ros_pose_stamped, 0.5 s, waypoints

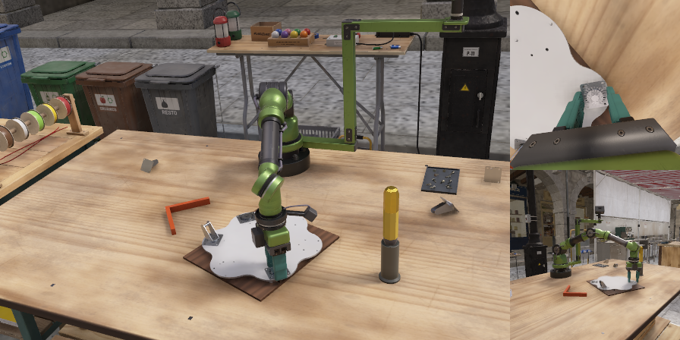R 551 185 30, 0 0 -100, 77 64 0, 43. Camera 1436 589 783, -80 -39 -45, -39 92 -10
pose: {position: {x: 0.5507, y: 0.1847, z: 0.0303}, orientation: {x: -0.423, y: -0.906, z: -0.001, w: 0.003}}
gripper: {position: 0.0426}

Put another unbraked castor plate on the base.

pose: {position: {x: 0.5507, y: 0.1848, z: 0.0304}, orientation: {x: -0.423, y: -0.906, z: -0.001, w: 0.003}}
gripper: {position: 0.0576}
